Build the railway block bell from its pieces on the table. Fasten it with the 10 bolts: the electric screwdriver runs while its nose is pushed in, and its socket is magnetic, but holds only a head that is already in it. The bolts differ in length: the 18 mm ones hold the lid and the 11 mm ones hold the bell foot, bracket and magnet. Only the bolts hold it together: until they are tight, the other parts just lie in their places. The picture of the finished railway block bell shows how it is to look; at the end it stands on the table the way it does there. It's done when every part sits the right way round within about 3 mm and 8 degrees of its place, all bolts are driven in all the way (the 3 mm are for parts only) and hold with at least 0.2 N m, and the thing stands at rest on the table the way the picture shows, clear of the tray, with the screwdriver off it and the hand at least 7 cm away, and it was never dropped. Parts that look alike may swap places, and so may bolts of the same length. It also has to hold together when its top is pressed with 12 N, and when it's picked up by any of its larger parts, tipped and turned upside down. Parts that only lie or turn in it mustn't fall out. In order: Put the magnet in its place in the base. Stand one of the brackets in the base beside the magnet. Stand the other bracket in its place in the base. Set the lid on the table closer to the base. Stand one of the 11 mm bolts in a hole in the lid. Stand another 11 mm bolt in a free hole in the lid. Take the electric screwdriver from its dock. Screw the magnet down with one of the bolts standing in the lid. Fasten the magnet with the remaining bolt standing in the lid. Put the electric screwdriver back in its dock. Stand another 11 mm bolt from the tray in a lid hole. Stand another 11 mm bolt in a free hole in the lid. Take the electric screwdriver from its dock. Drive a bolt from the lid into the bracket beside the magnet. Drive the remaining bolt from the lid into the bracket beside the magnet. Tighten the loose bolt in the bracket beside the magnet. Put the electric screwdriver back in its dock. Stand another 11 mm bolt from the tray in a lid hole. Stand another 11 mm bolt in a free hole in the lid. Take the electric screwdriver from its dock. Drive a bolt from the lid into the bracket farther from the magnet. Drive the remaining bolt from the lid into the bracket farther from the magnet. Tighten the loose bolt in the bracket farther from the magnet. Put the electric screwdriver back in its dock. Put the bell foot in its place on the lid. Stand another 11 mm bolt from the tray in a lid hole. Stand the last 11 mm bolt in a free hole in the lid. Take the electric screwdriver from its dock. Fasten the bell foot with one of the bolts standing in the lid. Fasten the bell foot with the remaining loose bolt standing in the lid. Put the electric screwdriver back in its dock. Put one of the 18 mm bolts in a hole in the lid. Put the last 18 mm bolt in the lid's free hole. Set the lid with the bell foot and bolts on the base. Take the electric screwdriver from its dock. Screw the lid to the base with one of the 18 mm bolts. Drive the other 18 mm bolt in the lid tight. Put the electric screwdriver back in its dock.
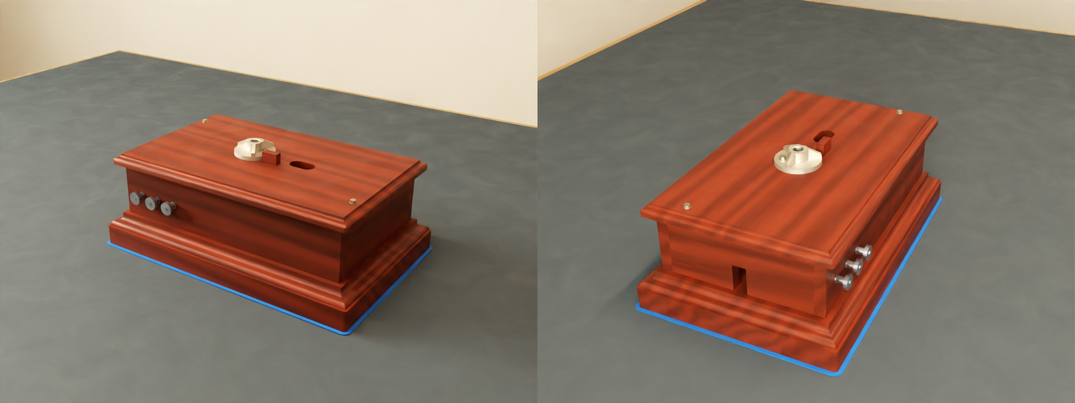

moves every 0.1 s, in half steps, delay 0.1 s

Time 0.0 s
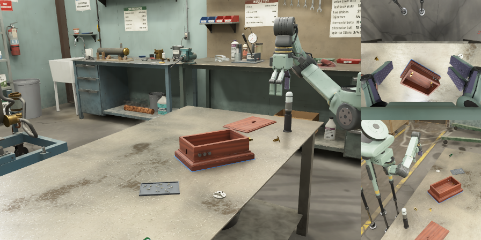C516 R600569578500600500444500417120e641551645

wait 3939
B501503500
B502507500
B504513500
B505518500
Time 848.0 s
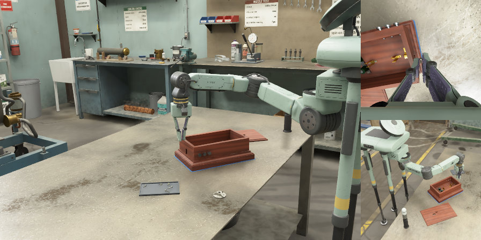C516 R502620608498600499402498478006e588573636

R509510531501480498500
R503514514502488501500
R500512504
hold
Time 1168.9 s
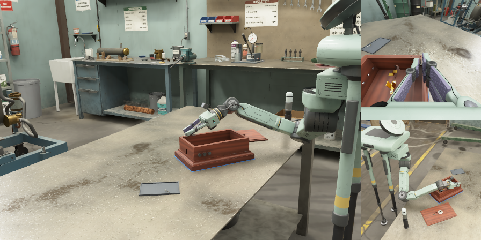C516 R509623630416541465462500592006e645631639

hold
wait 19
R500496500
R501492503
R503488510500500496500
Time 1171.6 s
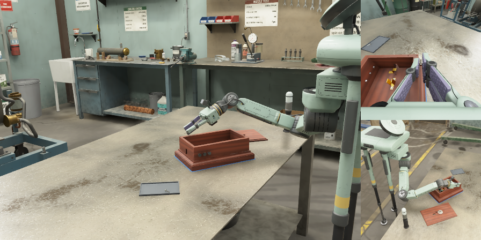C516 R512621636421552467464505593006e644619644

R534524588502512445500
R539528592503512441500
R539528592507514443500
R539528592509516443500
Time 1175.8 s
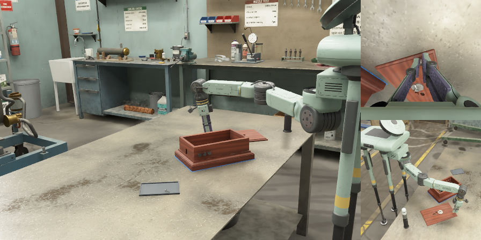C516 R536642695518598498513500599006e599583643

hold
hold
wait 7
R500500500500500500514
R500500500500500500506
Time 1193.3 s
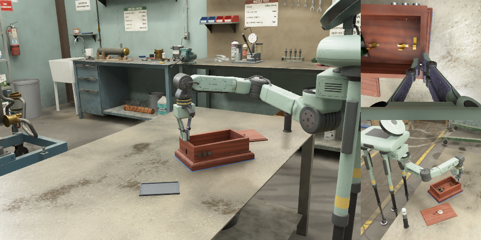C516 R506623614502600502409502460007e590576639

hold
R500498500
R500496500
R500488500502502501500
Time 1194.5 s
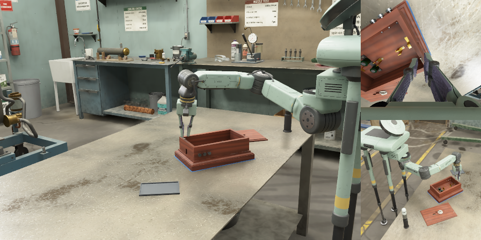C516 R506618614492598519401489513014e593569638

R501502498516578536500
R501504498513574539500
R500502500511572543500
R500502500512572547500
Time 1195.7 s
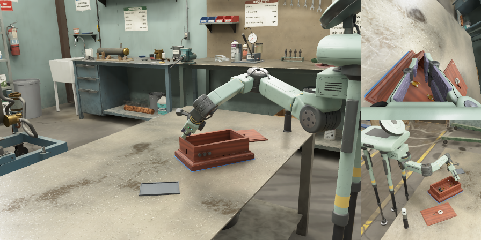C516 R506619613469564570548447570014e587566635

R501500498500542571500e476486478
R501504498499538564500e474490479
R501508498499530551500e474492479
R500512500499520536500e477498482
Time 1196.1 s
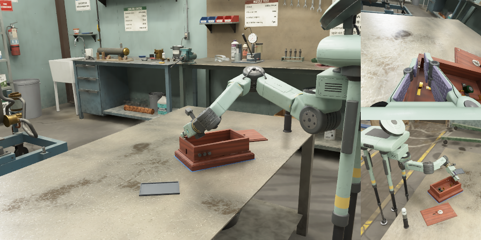C516 R506620613465547581586483548014e582563630

R500514500498510521500e485498488
R500512500e491492490
R500508500501502503500e494488489
R500504500
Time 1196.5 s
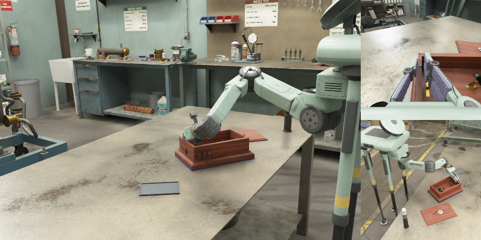C516 R506622613465541584592500539014e579562627

hold
hold
hold
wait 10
R500500500500500500497
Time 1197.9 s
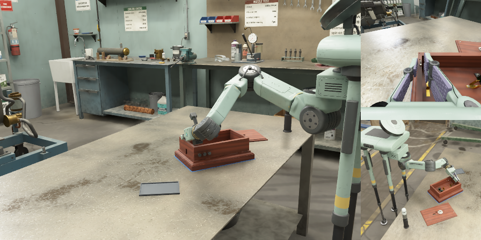C516 R506623613465540585592500538014e578561626

R500502500500500500507
R500504500
hold
hold
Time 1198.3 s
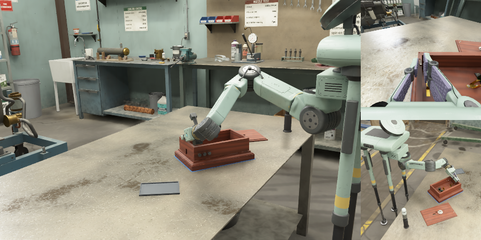C516 R506623613465540585592500538011e578562626

R500500500500500500489
hold
hold
hold
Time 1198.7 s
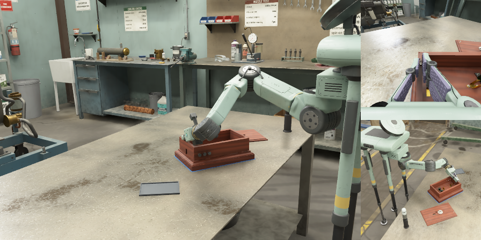C516 R506623613465540585592500538007e578562626

hold
hold
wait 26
R500498500
R500494500
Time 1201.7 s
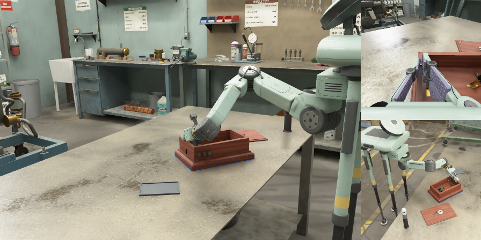C516 R506623613465540585592500538006e578562626

R503486503497502501500
R510476506492502503500
R524468516483506511500
R540462528474512518500
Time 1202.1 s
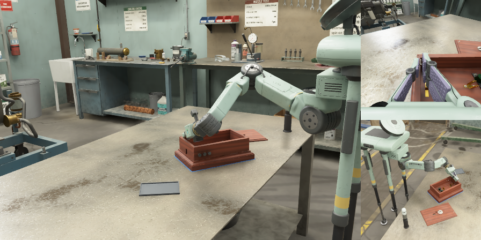C516 R508620614465543583593503537006e580560628

R558468539465516519500e600490552
R571478549460518521500
R579488556460520521500
R584496560462522520500
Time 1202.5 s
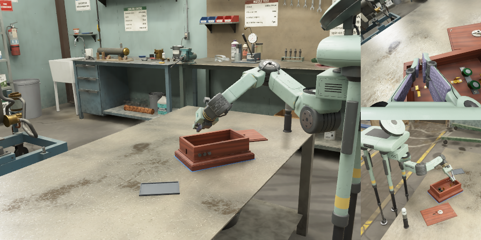C516 R521613623467559573594526522006e601559638

R584500560463522518500
R584504560466522515500
R584508560467522513500
R586510561467522513500
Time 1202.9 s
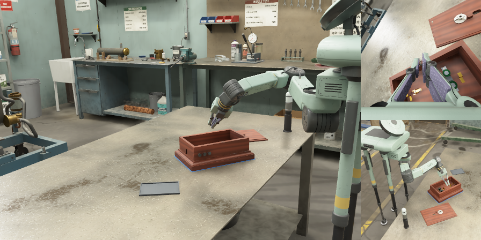C516 R540613636469573560591540497006e631567647

R586512561468522511500
R583512558470522510500
R584516560469524507500
R586518561469526507500
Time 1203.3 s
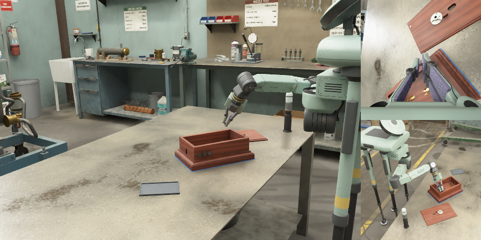C516 R560617650472585544584544469006e664582643

R586520559469526507500
R588522562468528505500
R585524558469528503500
R582526555471526502500
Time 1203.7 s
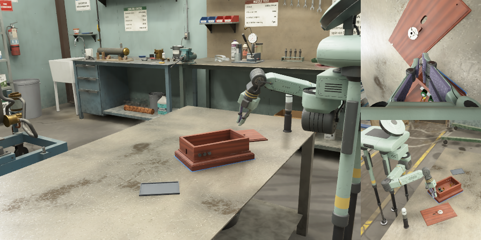C516 R579621663475593528573537443006e680591636

R585530557470528501500
R586532559468532500500
R580536554467532498500
R573542550467534496500
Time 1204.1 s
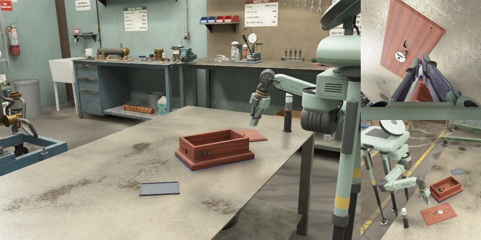C516 R595627674478597513560523423006e686596631

R560546540470532495500
R546548531472528496500
R531542520480520497500
R517528511491510496500
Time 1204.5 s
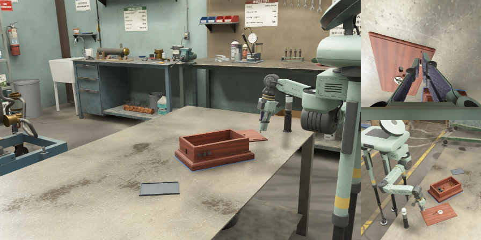C516 R607637683481598494541502409006e686599630

R507516505497504497500
R502510501
hold
hold
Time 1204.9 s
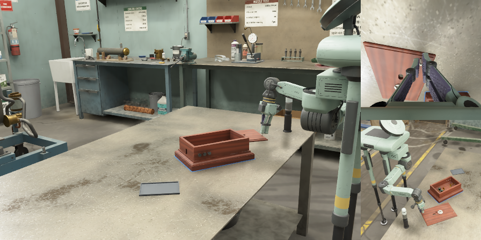C516 R609641683483598492539499408006e686600631

R500500500
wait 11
R499502502498500499500
R499502502497500497500
hold
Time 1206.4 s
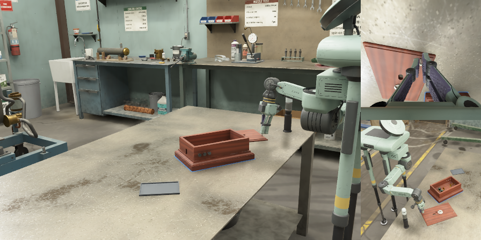C516 R609641684483598491539498408006e685600631

hold
hold
R500502500
R500508500
R500510500
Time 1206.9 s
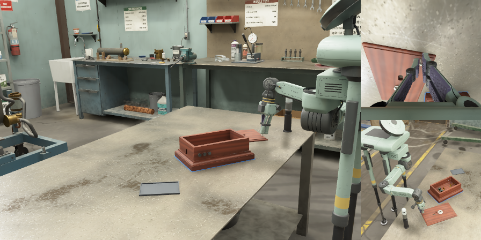C516 R609641684484598491539498408006e685600631

hold
hold
hold
hold
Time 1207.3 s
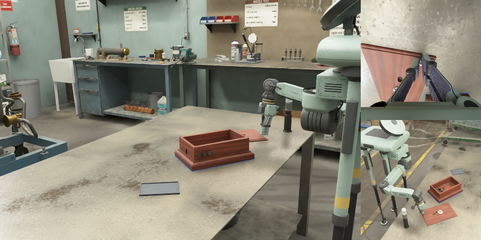C516 R609642684484598491539497408006e685601631

hold
hold
hold
hold
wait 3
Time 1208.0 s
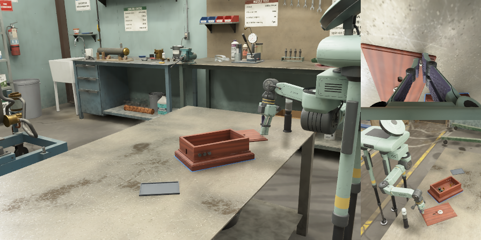C516 R609642684485598491539498408006e685600631

R500500500500500500515
R500500500500500500506
hold
R500500500
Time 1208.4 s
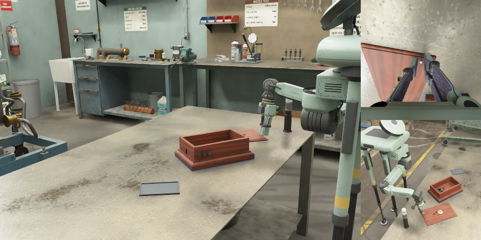C516 R609642684485598491539498408014e685600631

hold
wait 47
R500498500
R500494500500498500500
R497488501502494501500
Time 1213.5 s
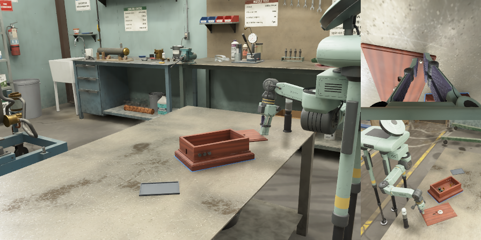C516 R609642684485598491539498408012e685600631

R496486500504484501503
R489486500506466502500
R484490502507446503507
R478494502512426502500
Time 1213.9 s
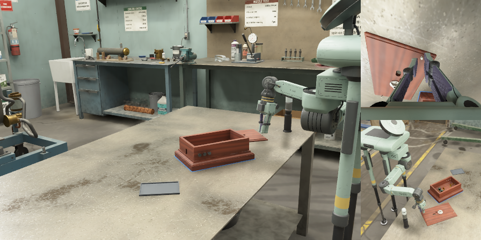C516 R607639684485598491556501417017e684599632

R473498503514414503504
R471498502515406506500
R473500503515406506503
R473498504514406503500
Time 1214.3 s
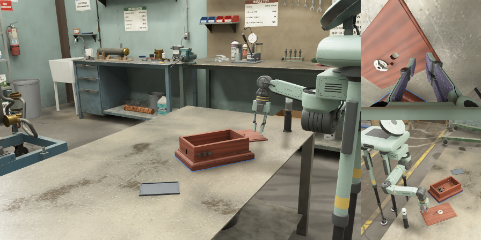C516 R601639684487599492594510468026e680598635

R471498504514408503504
R471500502511408504500e476504512
R473500503512406502504
R473500503512406502500
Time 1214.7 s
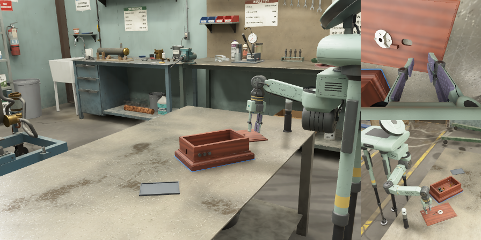C516 R594638685490599493588512545037e673597639

R473500503512406502504
R471498504510406502500
R471498504510404502503
R471498504509406504500e474500511
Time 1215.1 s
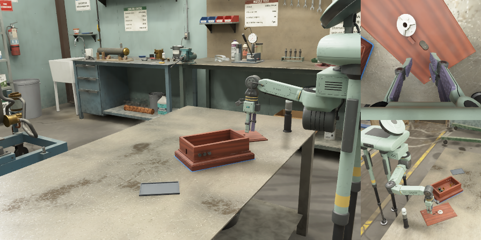C516 R588638686493600495537507593045e668595642

R473498504508406501504
R473498503508408501500
R473500503508406501503
R471498504506404500500
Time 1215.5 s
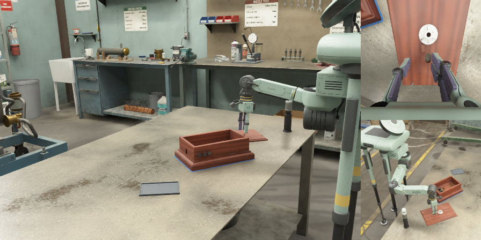C516 R583638686494600496477502597051e664595643

R471498504506404500500e470496512
R471498504506402500503
R471500502506404500504
R471496504505406498500
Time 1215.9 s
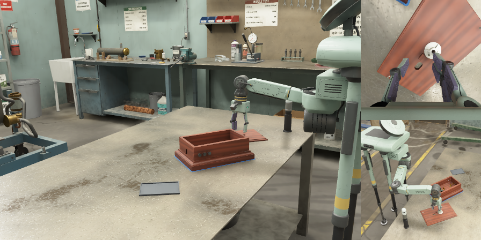C516 R577637687497600498418499557057e658594646

R473500504505408498500
R475502503503412499500
R476502501503416499500
R480502503503432499500
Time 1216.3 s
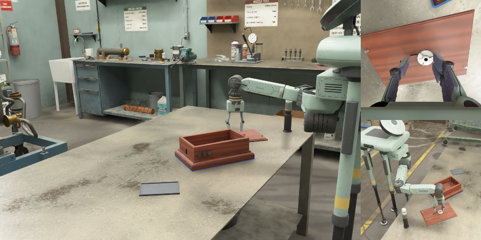C516 R571638688499600499400499493057e652591647

R484504502503450499500
R493508502503470499500
R497510501500488500500
R500508500500496500500
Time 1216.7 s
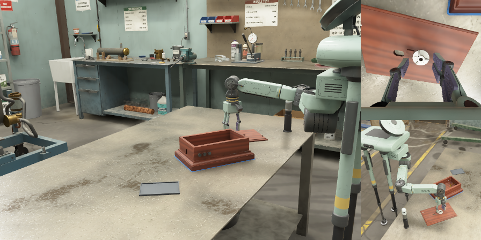C516 R568639688500600500408500461057e648591648

R500506500
hold
hold
hold
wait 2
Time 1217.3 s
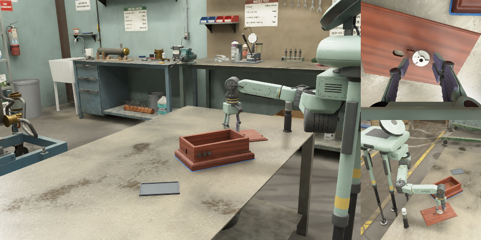C516 R568640688500600500408500460057e648591648

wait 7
R500502500
R498506499
R498514499
R500520500
R500522500
